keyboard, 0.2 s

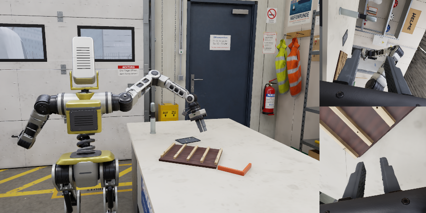R 270 421 1542, 33 91 -25, -52 40 76, 25. L -565 330 1776, 98 0 20, 0 -100 0, 40. Base. Camera 1301, 0 17 98, 100 0 0

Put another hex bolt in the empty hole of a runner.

R> a10 r1 w12 k5 q6 j4
